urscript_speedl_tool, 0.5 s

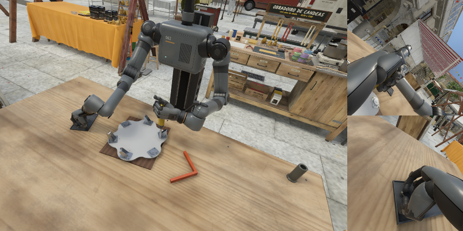R -446 686 678, -10 99 -11, -83 -2 56, 3, tips 17 33 108, 25 60 109, 6 44 75, -13 40 66. L -37 460 673, -65 -13 75, 73 15 66, 0, tips 70 -93 79, 24 -38 71, 6 -37 69, -13 -33 65. Camera 690, 7 63 77, 99 -11 0

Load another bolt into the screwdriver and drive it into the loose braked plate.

speedl(in_tool([-0.001, 0.000, 0.010, 0.00, 0.00, 0.00]), a=5) # right
rq_move(248) # right
set_thumb([0.000, 0.000, 0.000]) # right
set_index([0.000, 0.000, 0.000]) # right
set_middle([0.000, 0.000, 0.000]) # right
set_ring([0.000, 0.000, 0.000]) # right
speedl(in_tool([0.000, 0.000, 0.000, 0.00, 0.00, 0.00]), a=5) # left
rq_move(255) # left
set_thumb([0.000, 0.000, 0.000]) # left
set_index([0.000, 0.000, 0.000]) # left
set_middle([0.000, 0.000, 0.000]) # left
set_ring([0.000, 0.000, 0.000]) # left
